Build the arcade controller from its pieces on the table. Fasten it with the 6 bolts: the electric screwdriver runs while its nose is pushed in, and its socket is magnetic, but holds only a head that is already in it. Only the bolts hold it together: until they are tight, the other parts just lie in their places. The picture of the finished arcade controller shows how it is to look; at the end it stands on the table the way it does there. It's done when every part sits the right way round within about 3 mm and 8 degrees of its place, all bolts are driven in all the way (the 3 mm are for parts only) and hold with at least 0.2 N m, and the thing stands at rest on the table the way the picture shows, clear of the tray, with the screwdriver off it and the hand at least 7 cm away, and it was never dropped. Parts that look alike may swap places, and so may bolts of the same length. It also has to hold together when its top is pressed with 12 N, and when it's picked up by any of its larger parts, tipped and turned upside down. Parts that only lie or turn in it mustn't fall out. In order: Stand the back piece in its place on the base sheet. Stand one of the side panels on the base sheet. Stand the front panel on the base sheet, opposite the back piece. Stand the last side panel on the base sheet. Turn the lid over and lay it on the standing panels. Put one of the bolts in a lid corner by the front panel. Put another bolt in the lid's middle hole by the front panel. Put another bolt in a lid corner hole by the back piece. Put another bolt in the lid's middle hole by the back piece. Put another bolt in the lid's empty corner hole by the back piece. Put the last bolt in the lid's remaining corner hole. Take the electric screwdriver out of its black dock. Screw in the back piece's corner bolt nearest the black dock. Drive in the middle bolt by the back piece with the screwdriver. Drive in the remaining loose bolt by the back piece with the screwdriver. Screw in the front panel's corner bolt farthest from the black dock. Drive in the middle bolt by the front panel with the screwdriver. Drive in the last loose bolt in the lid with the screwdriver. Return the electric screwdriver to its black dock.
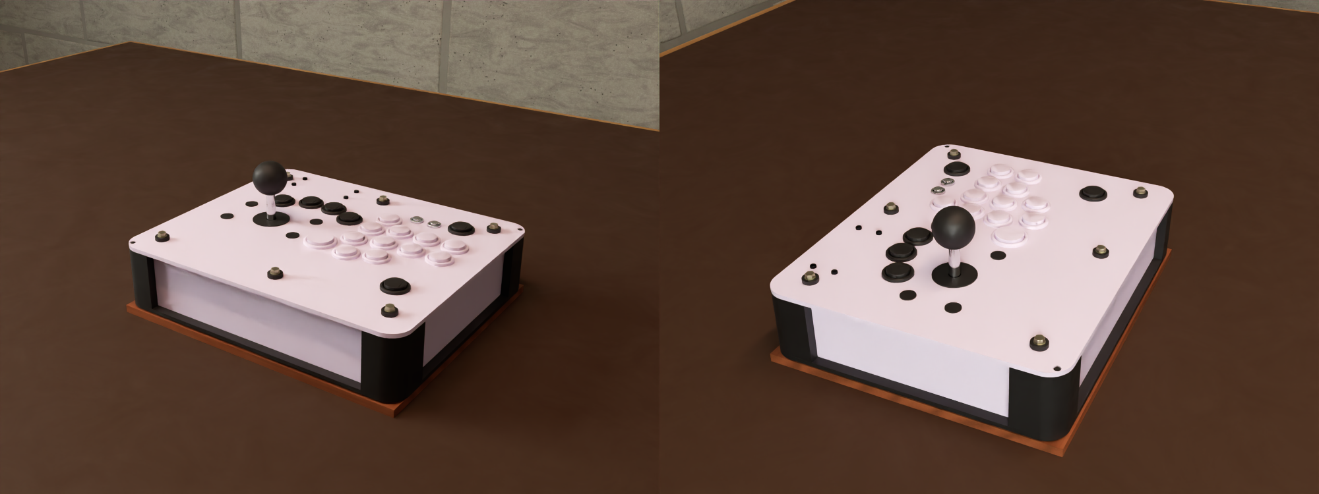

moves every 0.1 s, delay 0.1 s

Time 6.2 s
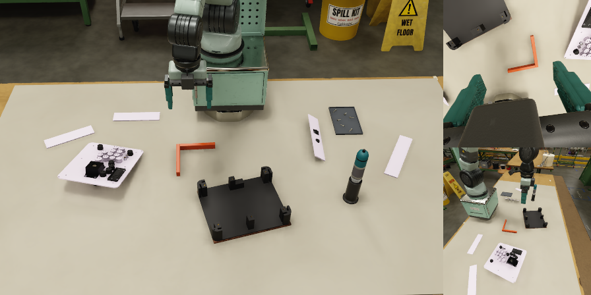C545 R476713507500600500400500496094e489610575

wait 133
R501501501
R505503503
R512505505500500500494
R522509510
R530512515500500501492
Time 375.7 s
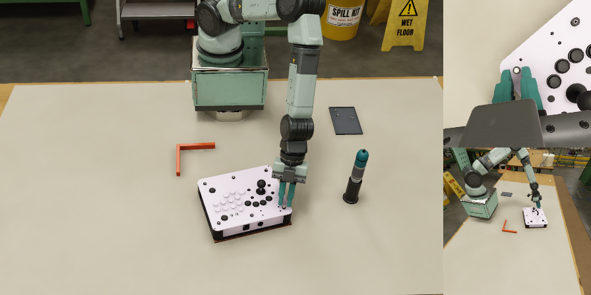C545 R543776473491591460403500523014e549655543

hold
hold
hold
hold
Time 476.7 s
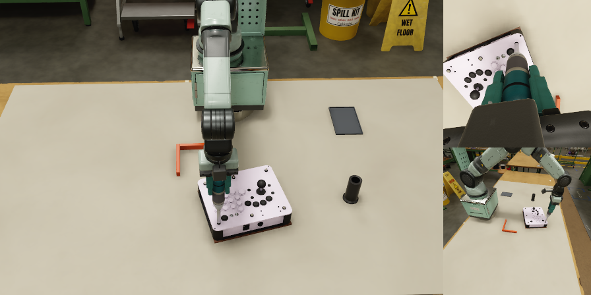C545 R496743457500600501400500490033e494646529

hold
hold
hold
hold
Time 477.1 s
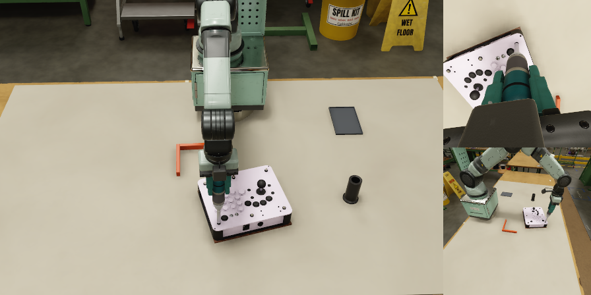C545 R496743457500600501400500490033e494646529

R500505500
hold
hold
hold
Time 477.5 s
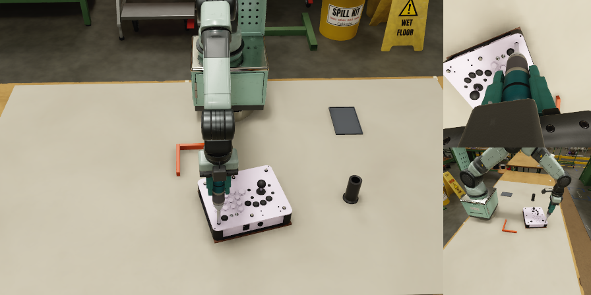C545 R496743457500600501400500490033e494646528

hold
R500505500
hold
hold
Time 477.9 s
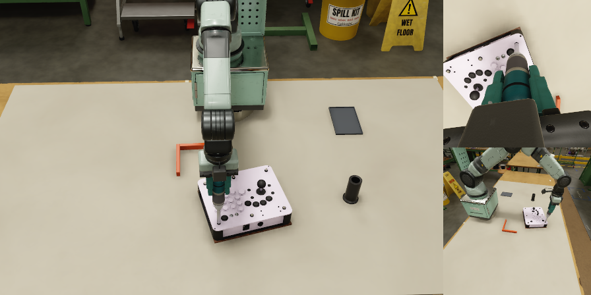C545 R496744457500600501400500490033e494646528

hold
hold
R500505500
hold
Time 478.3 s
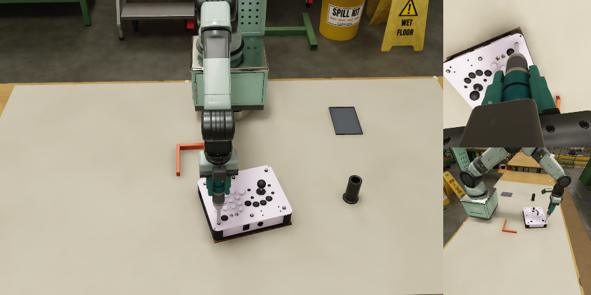C545 R496744457500600501400500490033e494646528

hold
hold
hold
hold
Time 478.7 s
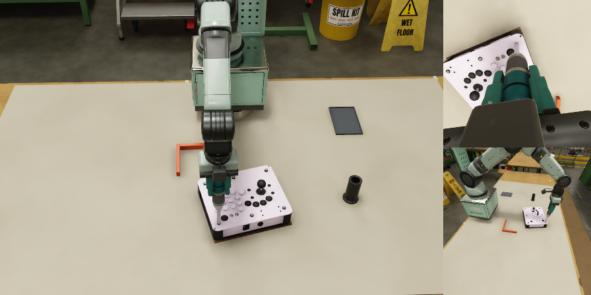C545 R496744457500600501400500490033e494646528

hold
R500505500
hold
hold
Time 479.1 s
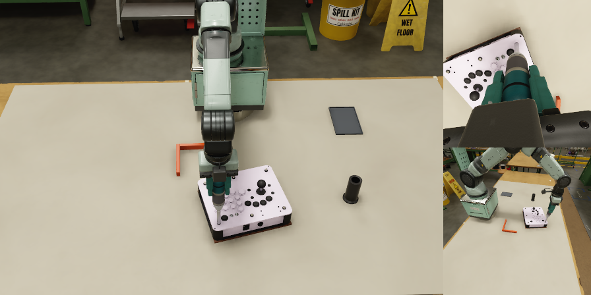C545 R496744457500600501400500490033e494646528

hold
hold
hold
hold
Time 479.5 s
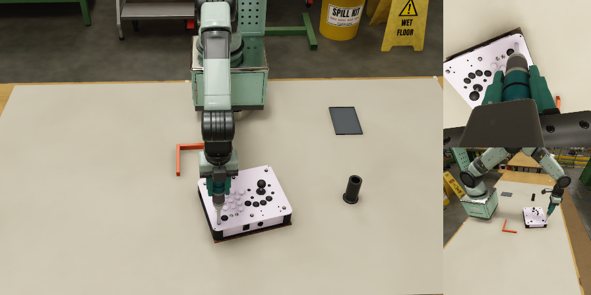C545 R496744457500600501401500489033e494646528

R500505500
hold
hold
hold
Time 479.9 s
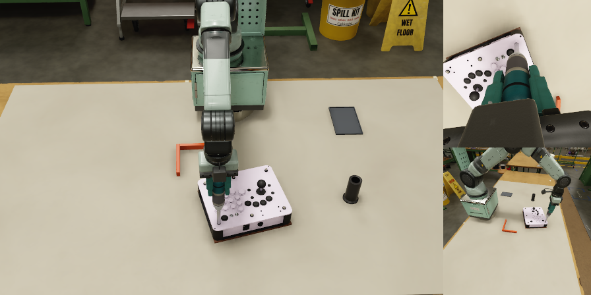C545 R496744457500600501401500490033e494646528

hold
hold
hold
hold
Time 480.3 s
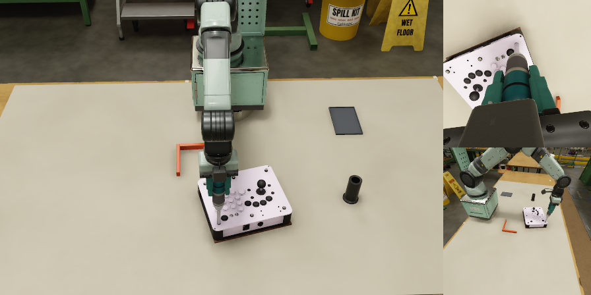C545 R496744457500600501401500490033e494646528

hold
hold
hold
hold
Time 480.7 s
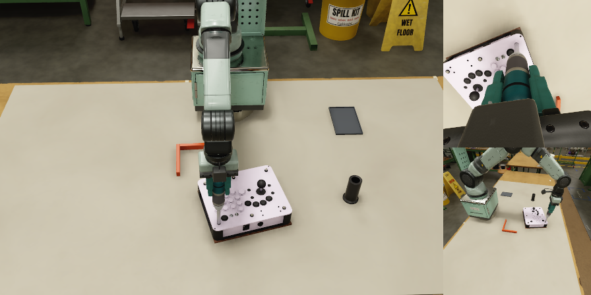C545 R496744457500600501401500490033e494646528

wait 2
R500504500
hold
R500502500
R500500500
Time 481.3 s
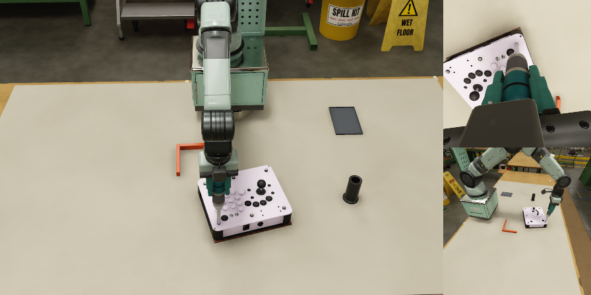C545 R496744457500600501401500490033e494646528

R501497500
R500495500
R500493501
R499489501
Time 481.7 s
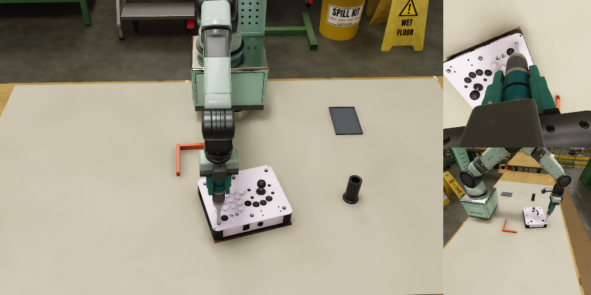C545 R496743457500600500401500490033e494645529

R499489505
R496492513
R493493524
R489494535
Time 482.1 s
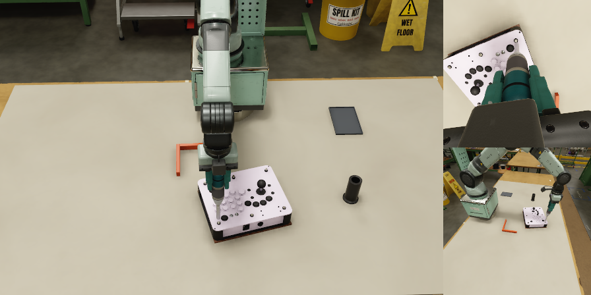C545 R495740460500600500400500490033e493642531

R487495544
R485497549
R485499550
R486501545
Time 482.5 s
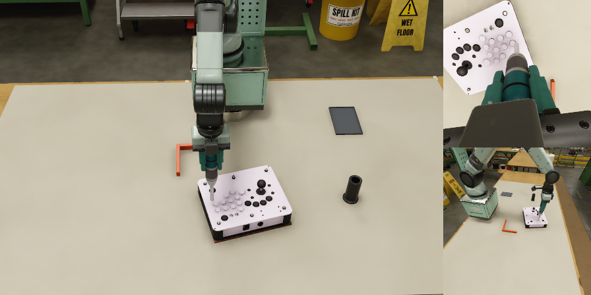C545 R489738479500600500401500490033e490627545

R488502537
R493503525
R496503515
R499503507
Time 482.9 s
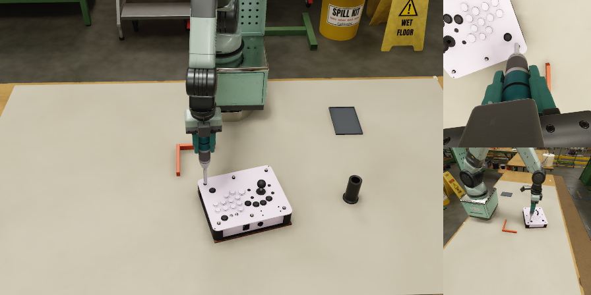C545 R485740493500600500400500490033e489623551

R499502502
hold
hold
hold
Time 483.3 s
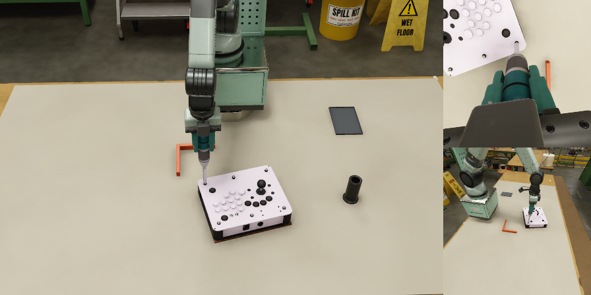C545 R485740494500600500400500490033e488623551

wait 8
R500501500
R500503500
R500505500
R500505500
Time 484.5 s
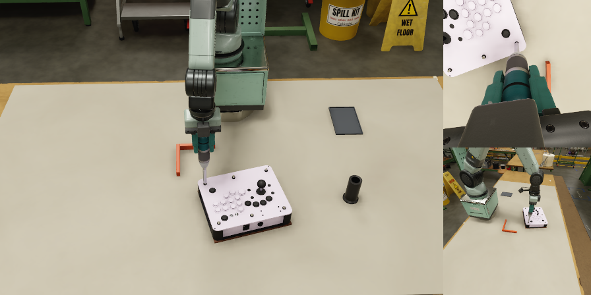C545 R485742494500600500400500490033e488624550

R500505500
R500504500
hold
hold
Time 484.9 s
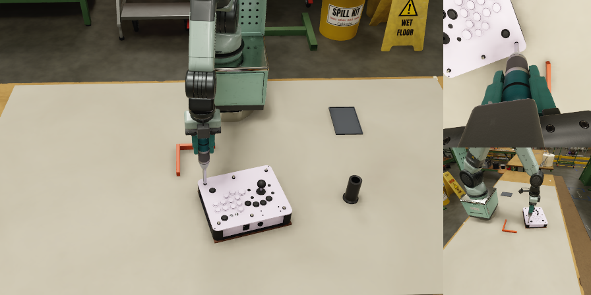C545 R485742494500600501400500490033e488624549

R500503500
R500504500
hold
hold
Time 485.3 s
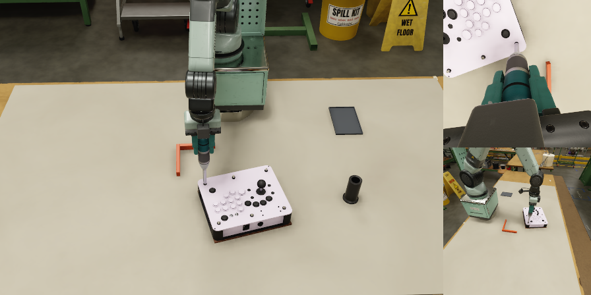C545 R485743494500600501400500490033e488624549

R500504500
hold
hold
hold
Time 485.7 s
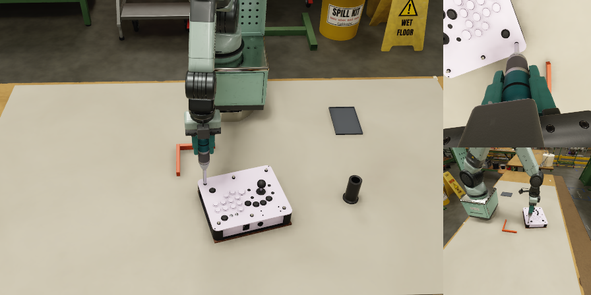C545 R485743494500600501401500490033e488624549

R500504500
hold
hold
hold
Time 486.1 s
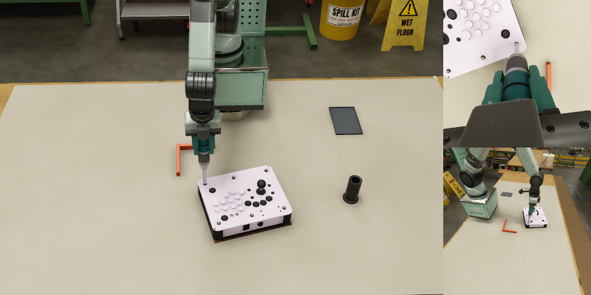C545 R485743494500600501401500490033e488624549

hold
R500504500
hold
hold
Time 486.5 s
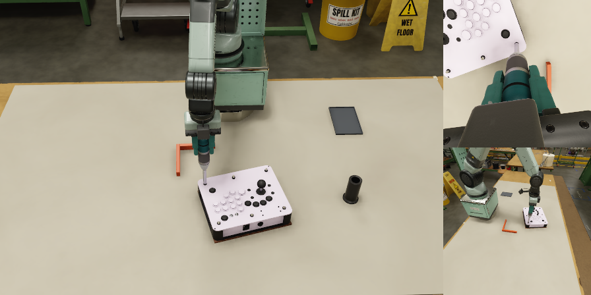C545 R485743494500600501401500490033e488625549

hold
R500504500
hold
hold
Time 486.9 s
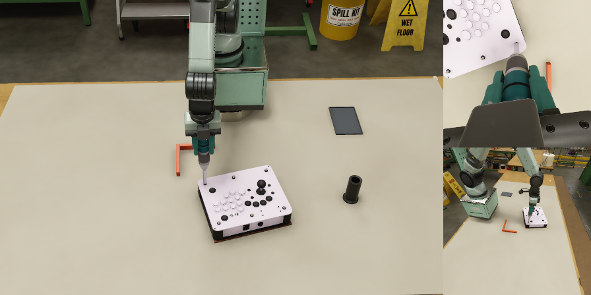C545 R485744494500600501401500490033e488625549

hold
hold
R500504500
hold
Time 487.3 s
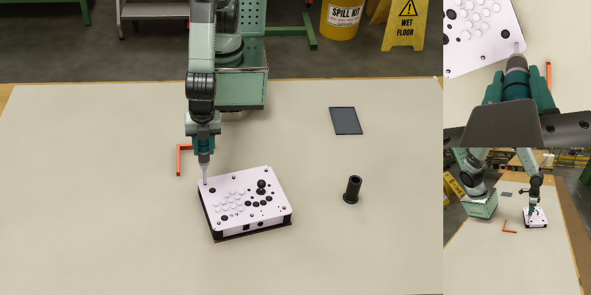C545 R485744494500600501401500490033e488625549

hold
hold
hold
R500504500
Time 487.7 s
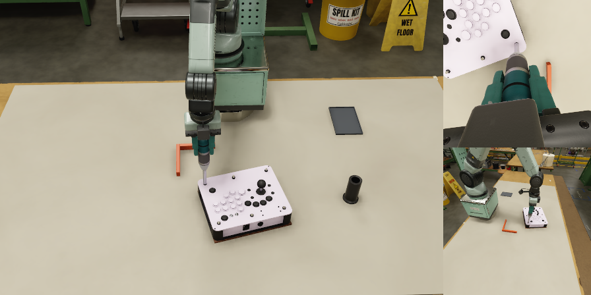C545 R485744494500600501401500490033e488625549

hold
hold
hold
hold
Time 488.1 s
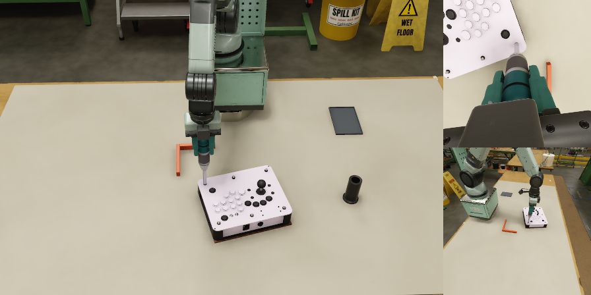C545 R485744494500600501401500490033e488625548

R500504500
hold
hold
hold
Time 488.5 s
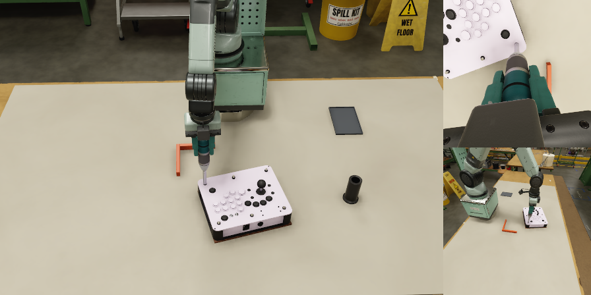C545 R485744494500600501401500490033e488625548

hold
hold
R500504500
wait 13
R500503500
R501502500
